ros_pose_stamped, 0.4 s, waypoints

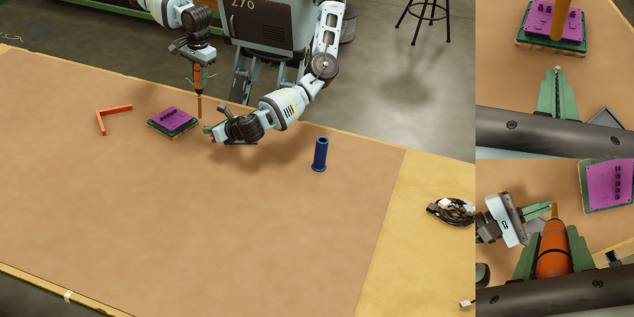R 527 -21 243, 0 0 -100, -30 -96 0, 31. L 527 5 55, -26 -84 -47, -95 32 -5, 2. Base. Camera 1855 671 1161, -71 -30 -64, -40 92 2
right_pose: {position: {x: 0.5268, y: -0.0207, z: 0.2429}, orientation: {x: 0.989, y: -0.150, z: 0.001, w: 0.000}}
right_gripper: {position: 0.0307}
left_pose: {position: {x: 0.5267, y: 0.0048, z: 0.0545}, orientation: {x: 0.490, y: -0.702, z: 0.317, w: 0.408}}
left_gripper: {position: 0.0016}
base: {forward: 0.0000, left: 0.0000, turn_left: 0.000}

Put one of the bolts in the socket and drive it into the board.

right_pose: {position: {x: 0.5266, y: -0.0208, z: 0.2438}, orientation: {x: 0.989, y: -0.150, z: 0.001, w: 0.000}}
right_gripper: {position: 0.0000}
left_pose: {position: {x: 0.5284, y: -0.0167, z: 0.0541}, orientation: {x: 0.491, y: -0.666, z: 0.332, w: 0.453}}
left_gripper: {position: 0.0000}
